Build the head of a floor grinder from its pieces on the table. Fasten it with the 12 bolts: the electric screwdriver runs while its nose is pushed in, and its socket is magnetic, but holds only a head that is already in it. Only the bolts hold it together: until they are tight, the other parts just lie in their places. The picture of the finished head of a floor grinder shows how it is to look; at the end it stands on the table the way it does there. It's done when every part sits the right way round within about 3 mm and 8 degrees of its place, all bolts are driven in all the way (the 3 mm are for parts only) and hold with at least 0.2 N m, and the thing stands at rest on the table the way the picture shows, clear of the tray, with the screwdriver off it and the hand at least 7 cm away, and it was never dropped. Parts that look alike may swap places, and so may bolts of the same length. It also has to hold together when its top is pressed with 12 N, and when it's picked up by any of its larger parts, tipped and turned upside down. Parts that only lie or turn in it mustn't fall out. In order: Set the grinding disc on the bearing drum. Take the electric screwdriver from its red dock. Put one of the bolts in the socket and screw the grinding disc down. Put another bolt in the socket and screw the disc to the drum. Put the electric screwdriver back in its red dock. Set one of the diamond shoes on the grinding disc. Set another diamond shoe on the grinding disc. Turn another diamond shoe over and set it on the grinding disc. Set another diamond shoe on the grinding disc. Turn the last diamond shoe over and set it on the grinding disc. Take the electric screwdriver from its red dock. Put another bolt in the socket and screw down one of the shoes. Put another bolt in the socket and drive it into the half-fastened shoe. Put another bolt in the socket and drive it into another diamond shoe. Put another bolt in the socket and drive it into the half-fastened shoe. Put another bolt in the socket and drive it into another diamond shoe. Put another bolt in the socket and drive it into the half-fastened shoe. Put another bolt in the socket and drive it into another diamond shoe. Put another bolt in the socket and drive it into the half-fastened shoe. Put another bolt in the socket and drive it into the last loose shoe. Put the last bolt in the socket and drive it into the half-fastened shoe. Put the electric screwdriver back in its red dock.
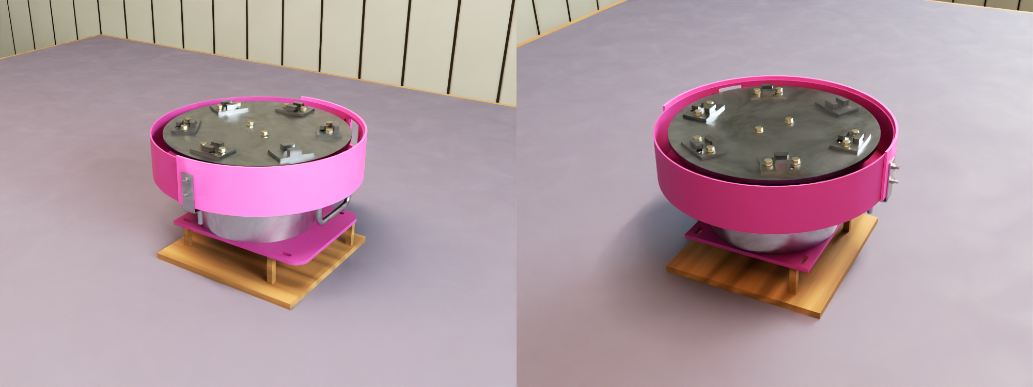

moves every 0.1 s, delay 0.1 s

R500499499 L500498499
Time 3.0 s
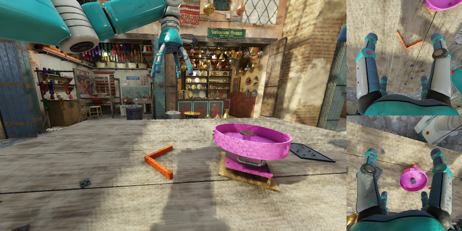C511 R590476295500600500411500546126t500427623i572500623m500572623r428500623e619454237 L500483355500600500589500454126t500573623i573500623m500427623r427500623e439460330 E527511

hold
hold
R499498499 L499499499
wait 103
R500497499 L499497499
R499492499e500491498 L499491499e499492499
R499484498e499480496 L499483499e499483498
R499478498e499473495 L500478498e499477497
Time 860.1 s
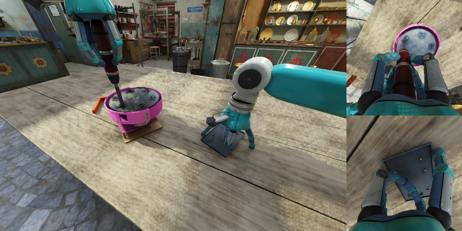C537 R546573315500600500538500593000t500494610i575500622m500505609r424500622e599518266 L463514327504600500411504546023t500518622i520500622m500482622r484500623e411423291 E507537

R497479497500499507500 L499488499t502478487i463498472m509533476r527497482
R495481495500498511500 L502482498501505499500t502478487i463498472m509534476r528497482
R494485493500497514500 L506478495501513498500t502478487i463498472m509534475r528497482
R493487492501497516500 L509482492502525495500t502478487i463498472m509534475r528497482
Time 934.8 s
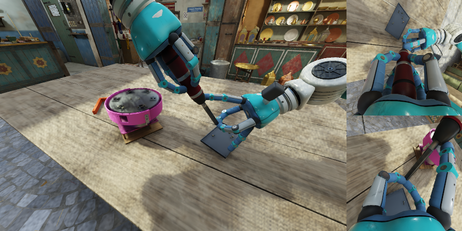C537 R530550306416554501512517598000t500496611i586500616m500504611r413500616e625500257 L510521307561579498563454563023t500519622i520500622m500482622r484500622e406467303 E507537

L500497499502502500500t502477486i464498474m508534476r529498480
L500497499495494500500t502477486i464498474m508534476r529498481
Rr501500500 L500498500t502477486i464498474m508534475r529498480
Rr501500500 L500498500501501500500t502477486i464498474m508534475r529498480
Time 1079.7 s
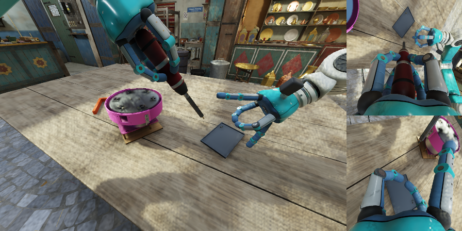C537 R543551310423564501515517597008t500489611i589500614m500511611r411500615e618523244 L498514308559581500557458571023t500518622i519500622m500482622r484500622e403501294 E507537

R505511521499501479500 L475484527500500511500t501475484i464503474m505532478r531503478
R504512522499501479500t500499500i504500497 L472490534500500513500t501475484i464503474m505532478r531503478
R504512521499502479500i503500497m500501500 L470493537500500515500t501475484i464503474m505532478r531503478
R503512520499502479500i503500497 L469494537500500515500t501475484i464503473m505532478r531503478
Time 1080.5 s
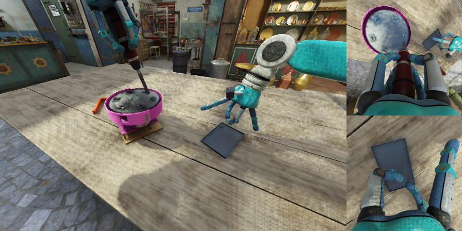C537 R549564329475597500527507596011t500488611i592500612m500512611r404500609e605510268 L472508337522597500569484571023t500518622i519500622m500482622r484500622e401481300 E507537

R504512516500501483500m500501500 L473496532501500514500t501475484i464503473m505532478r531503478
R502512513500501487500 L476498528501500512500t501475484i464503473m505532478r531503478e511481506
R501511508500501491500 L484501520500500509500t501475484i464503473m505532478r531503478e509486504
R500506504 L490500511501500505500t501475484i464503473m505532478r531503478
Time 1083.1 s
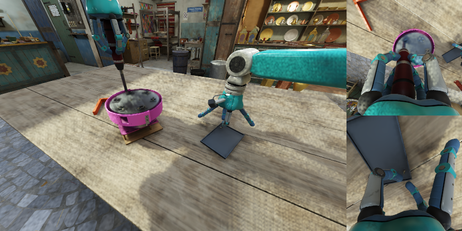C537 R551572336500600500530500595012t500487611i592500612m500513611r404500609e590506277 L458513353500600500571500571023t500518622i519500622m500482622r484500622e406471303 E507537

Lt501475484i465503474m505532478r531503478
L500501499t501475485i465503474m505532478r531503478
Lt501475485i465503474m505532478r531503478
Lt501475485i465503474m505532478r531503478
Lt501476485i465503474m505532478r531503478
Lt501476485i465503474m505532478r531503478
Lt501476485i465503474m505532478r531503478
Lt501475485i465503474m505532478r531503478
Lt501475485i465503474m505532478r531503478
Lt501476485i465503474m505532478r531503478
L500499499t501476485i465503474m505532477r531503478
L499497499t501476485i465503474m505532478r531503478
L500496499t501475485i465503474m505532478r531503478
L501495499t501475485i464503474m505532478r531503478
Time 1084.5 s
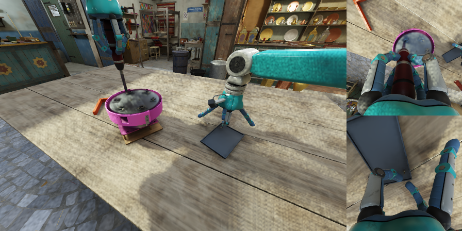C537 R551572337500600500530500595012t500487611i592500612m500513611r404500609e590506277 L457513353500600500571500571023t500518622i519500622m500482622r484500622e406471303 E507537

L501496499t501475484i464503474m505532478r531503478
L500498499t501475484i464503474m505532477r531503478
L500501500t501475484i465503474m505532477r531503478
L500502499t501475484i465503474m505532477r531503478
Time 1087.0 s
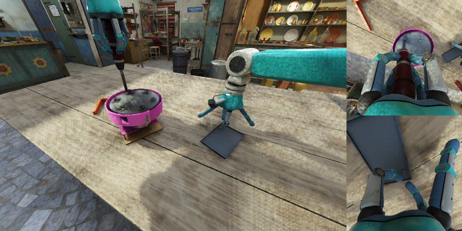C537 R551572336500600500530500595012t500487611i592500612m500513611r404500609e590506277 L458513352500600500571500571023t500518622i519500622m500482622r484500622e406471303 E507537

L500501499t501475485i465503474m505532478r531503478
L500501499t501475485i465503475m505532478r531503478
Lt501476485i465503475m505532478r531503478
Lt501476485i465503475m505532478r531503478
Lt501475484i465503474m505532478r531503478
Lt501475484i465503474m505532478r531503478
Lt501475485i465503475m505532478r531503478
Lt501476485i465503475m505532478r531503478
Lt501476485i465503475m505532478r531503478
L500499499t501475485i465503475m505532478r531503478
L500497499t501475484i465503474m505532478r531503478
L500496500t501475484i464503474m505532478r531503478
Lt501475484i464503474m505532478r531503478
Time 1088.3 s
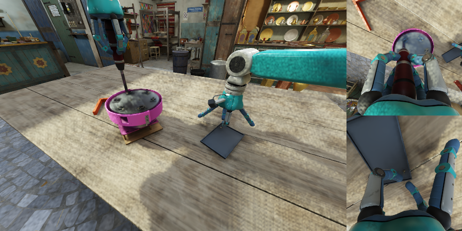C537 R551572337500600500530500595012t500487611i592500612m500513611r404500609e590506277 L458513352500600500571500571023t500518622i519500622m500482622r484500622e406471303 E507537

Lt501475484i465503474m505532477r531503478
L499498499t501475484i465503474m505532477r531503477
L499500500t501475484i465503474m505532477r531503477
L499501500t501475485i465503474m505532478r531503478
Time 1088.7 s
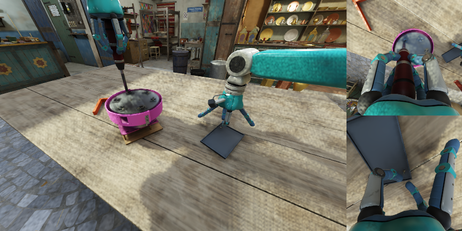C537 R551572336500600500530500595012t500487611i592500612m500513611r404500609e590506277 L458513353500600500571500571023t500518622i519500622m500482622r484500622e406471303 E507537

L499501499t501475484i465503474m505532477r531503478
Lt501475484i465503474m505532478r531503478
Lt501475484i464503474m505532478r531503478
Lt501475484i464503474m505532477r531503478
Lt501475484i465503474m505532477r531503477
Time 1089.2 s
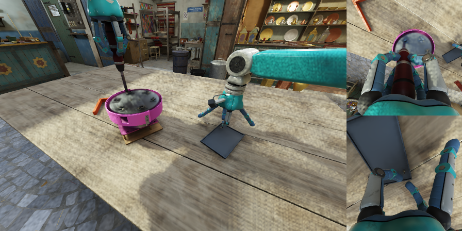C537 R551572336500600500530500595012t500487611i592500612m500513611r404500609e590506277 L458514353500600500571500571023t500518622i519500622m500482622r484500622e406471303 E507537

Lt501475484i465503474m505532477r531503477
Lt501475484i465503474m505532477r531503477
Lt501475484i465503474m505532477r531503478
Lt501475484i465503474m505532477r531503478
Lt501475484i465503474m505532477r531503478
L500498499t501475484i465503474m505532477r531503477
L500500499t501475484i465503474m505532477r531503477
L500502499t501475484i465503474m505532477r531503477
L500501499t501475484i465503474m505532477r531503478
Lt501476485i465503475m505532478r531503478
Lt501476485i465503475m505532478r531503478
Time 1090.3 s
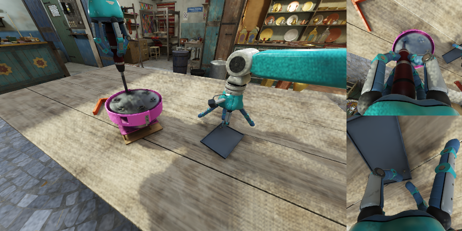C537 R551572337500600500530500595012t500487611i592500612m500513611r404500609e590506277 L458514353500600500571500571023t500518622i519500622m500482622r484500622e406471303 E507537

Lt501475485i465503475m505532478r531503478
L500501499t501475484i465503475m505532478r531503478
L500502498t501475484i465503474m505532477r531503478
L500503498t501475485i465503475m505532478r531503478
L499503499t501476485i465503475m505532478r531503478
Lt501476485i465503475m505532478r531504478
L499503499t501475484i465503475m505532478r531504478
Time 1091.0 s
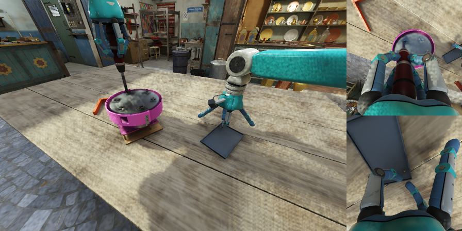C537 R551572337500600500530500595012t500487611i592500612m500513611r404500609e590506277 L458515353500600501571499571023t500518622i519500622m500482622r484500622e406472303 E507537

Lt501475484i465503475m505532478r531504478
L499503499t501475485i465503475m505532478r531504478
Lt501476485i465503475m505532478r531504478
L499504499t501476485i465503475m505532478r531504478
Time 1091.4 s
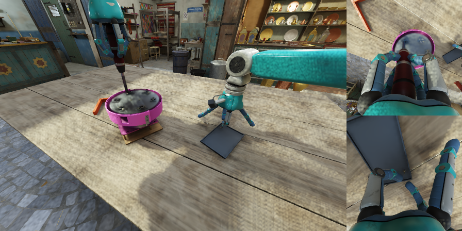C537 R551572337500600500530500595012t500487611i592500612m500513611r404500609e590506277 L458515353500600501571499571023t500518622i519500622m500482622r484500622e406472303 E507537

Lt501475484i465503475m505532477r531504478
Lt501475484i465503475m505532478r531504478
Lt501475485i465503475m505532478r531504478
Lt501476485i465503475m505532478r531504478
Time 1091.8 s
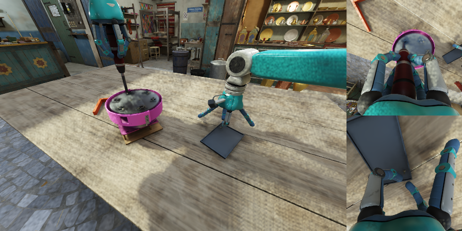C537 R551572337500600500530500595012t500487611i592500612m500513611r404500609e590506277 L458515353500600501571499571023t500518622i519500622m500482622r484500622e406472303 E507537

Lt501476485i465503475m505532478r531504478
R500501500 L500504499t501475485i465503475m505532478r531504478
R500503501 Lt501475484i465503475m505532478r531504478
R500504500500501500500 Lt501475484i465503475m505532477r531504478
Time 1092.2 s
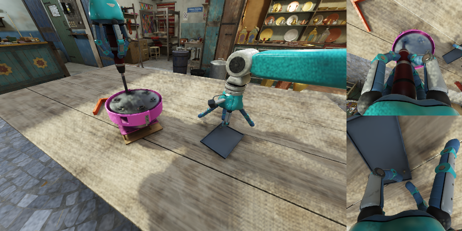C537 R551572337500600500530500595012t500487611i592500612m500513611r404500609e590506277 L458515353500600501571499571023t500518622i519500622m500482622r484500622e406472303 E507537

R500504499 Lt501476485i465503475m505532478r531504478
R500505499501501500500 Lt501476485i465503475m505532478r531504478
R500504500501502500500 Lt501476485i465503475m505532478r531504478
R499504500 L499504499t501475484i465503475m505531478r531504478
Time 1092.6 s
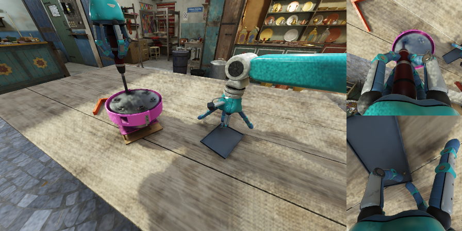C537 R551575337500600500531500595012t500487611i592500612m500513611r404500609e589508277 L458515353500600501571499571023t500518622i519500622m500482622r484500622e406472303 E507537

R499504500500501500500 Lt501475484i465503475m505531478r531504478
R500504500 Lt501475484i465503475m505532478r531504478
R500504499500501500500 Lt501476485i465503475m505531478r531504478
R499504499 Lt501476485i465503475m505531478r531504478
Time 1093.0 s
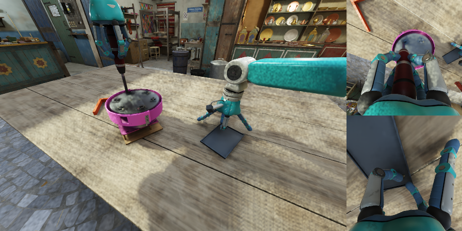C537 R551577337500600500533500594012t500487611i592500612m500513611r404500609e588508276 L458516353500600501571499571023t500518622i519500622m500482622r484500622e406472303 E507537

R499504500500501499500 Lt501476484i465503475m505531478r531504478
R499504500 Lt501475484i465503475m505531478r531504478
R499503499 L499504499t501475484i465503475m505531478r531504478
R500499500 Lt501476485i465503475m505531478r531504478
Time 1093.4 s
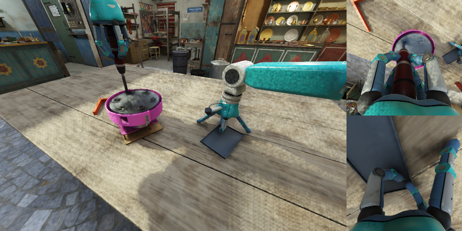C537 R551580337501600500534499594012t500487611i592500612m500513611r404500609e586509276 L458516353500600501571499571023t500518622i519500622m500482622r484500622e406472303 E507537

R500498500 Lt501476485i465503475m505531478r531504478
Lt501476485i465503475m505531478r531504478
Lt501476485i465503475m505531478r531504478
Lt501476485i465503475m505531478r531504478
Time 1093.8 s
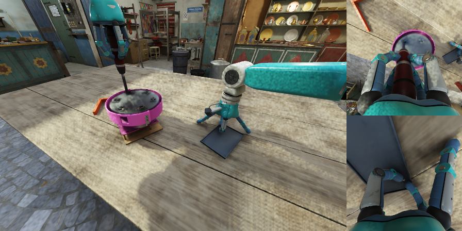C537 R551580337501600500534499594012t500487611i592500612m500512611r404500609e586509276 L458516353500600501571499571023t500518622i519500622m500482622r484500622e406472303 E507537

Lt501476485i465503475m505531478r531504478
Lt501476485i465503475m505531478r531504478
Rm500501501 Lt501476485i465503475m505531478r531504478
R500500499 Lt501476485i465503475m505531478r531504478
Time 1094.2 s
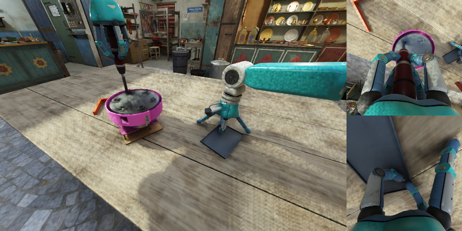C537 R551580337501600500534499594012t500487611i592500612m500512611r404500609e586509276 L458516353500600501571499571023t500518622i519500622m500482622r484500622e406472303 E507537

R500503499t500503500m500498501 L499504499t501476485i465503475m505531478r531504478
R500503499t500505500m500496501 Lt501476485i465503475m505531478r531504478
Rt500505500m500496501 Lt501476485i465503475m505531478r531504478
Rt500505500m500496501 Lt501475484i465503475m505531478r531504478
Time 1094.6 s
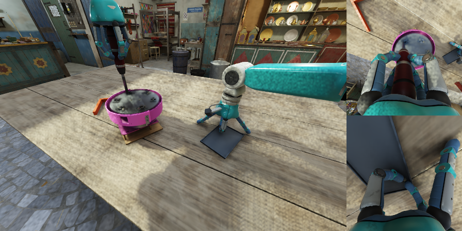C537 R551581337501600501534499594007t500490611i592500612m500510610r404500609e586510276 L458516353500600501570499571023t500518622i520500622m500482622r484500622e406472303 E507537

R500502499t500505501m500496501 Lt501476485i465503475m505531478r531504478
Rm500496501 L499504499t501476485i465503475m505531478r531504478
Rt500500499m500499500 Lt501476485i465503475m505531478r531504478
Rt500502497i503500498m500495495r502500502 Lt501476484i465503475m505531478r531504478
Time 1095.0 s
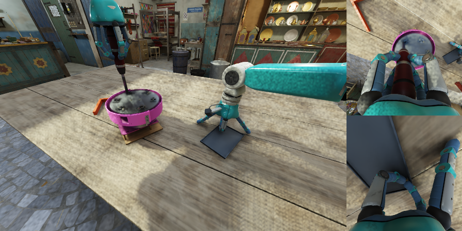C537 R551581337501600501534499594000t500495611i592500612m500507611r404500609e586510276 L458516353500600501571499571023t500518622i519500622m500482622r484500622e406473303 E507537

Ri501500499r503500503 Lt501476484i465504475m505531478r531504478
R500499498t500504498m500495497r504500503 Lt501476484i465504475m505531478r531504478
R500494498i498500501m500494497r503500503 Lt501476485i465504475m505531478r531504478
R501488500t500505497i496500503r503500502 Lt501476485i465504475m505531478r531504478
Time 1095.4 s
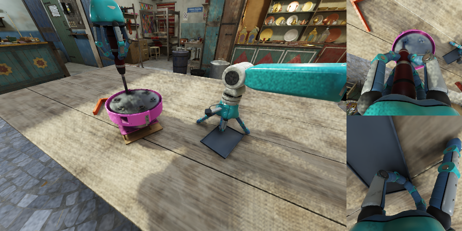C537 R551581337501600501534499594000t500495610i593500611m500506610r407500611e587510276 L458516353500600501571499571023t500519622i519500622m500482622r484500622e406473303 E507537

R501483501i495500504m500492495r505500504 Lt501476485i465504475m505531478r531504478
R501486500t500506496i495500504m500491494r505500504 Lt501476485i465504475m505531478r531504478
Rt500506495i494500504m500491493r506500504 Lt501476485i465504475m505531478r531504478
Rt500507494m500490492r503500502 Lt501476485i465504476m505531479r531504479
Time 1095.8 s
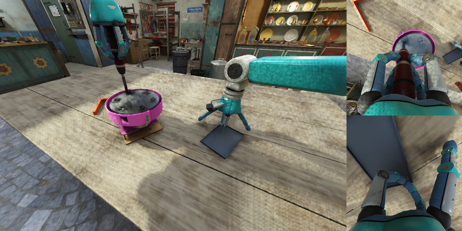C537 R551576337501600501534499594000t500495611i589500615m500506611r411500615e589508277 L458516353500600501571499571023t500519622i519500622m500482622r484500622e406472303 E507537

Rt500508493i496500503m500489491r502500501 Lt501476485i465504476m505531479r531504479
Ri495500503m500488491r504500502 Lt501476485i465504475m505531478r531504479
Lt501476485i465504475m505531478r531504479
Ri499500501r505500503 Lt501476485i465504475m505531478r531504479
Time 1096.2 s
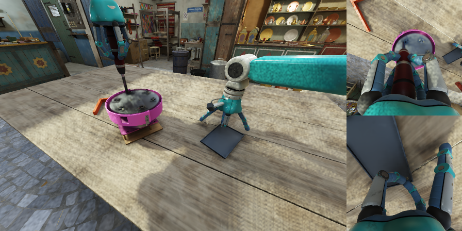C537 R552575337501600500534499594000t500495611i584500618m500506611r415500617e589508277 L458516353500600501571499571023t500519622i519500622m500482622r484500622e406472303 E507537

Ri498500501r505500503 Lt501476485i465504476m505531479r531504479
Rr505500503 Lt501476485i465504476m505531479r531504479
Ri500500499 Lt501476485i465504475m505531478r531504479
Ri499500500 Lt501476485i465504475m505531478r531504479
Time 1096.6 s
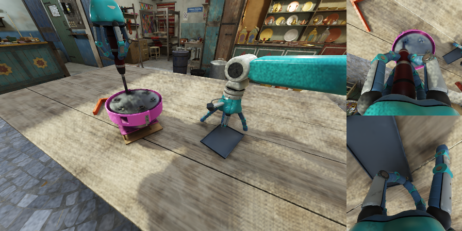C537 R552575337501600500534499594000t500495611i580500620m500506611r421500621e589508277 L458516353500600501571499571023t500519622i519500622m500482622r484500622e406472303 E507537

Ri498500501 Lt501476485i465504475m505531478r531504479
Ri496500502 Lt501476485i465504476m505531479r531504479
Lt501476485i465504476m505531479r531504479
Lt501476485i465504475m505531478r531504479
